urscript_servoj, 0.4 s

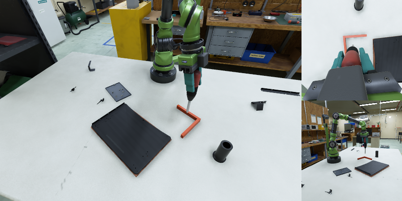R joints 20 6 -3 106 -7 69 -68, 379 -114 220, 22 9 -97, 37 -93 -1, 41. Camera 678 -441 542, -65 33 -69, 47 88 -2
servoj([0.3436, 0.1017, -0.0439, 1.8504, -0.1263, 1.2027, -1.1847])
rq_move(145)

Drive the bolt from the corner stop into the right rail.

servoj([0.4665, 0.0836, -0.1658, 1.8276, -0.1402, 1.2447, -1.1554])
rq_move(172)
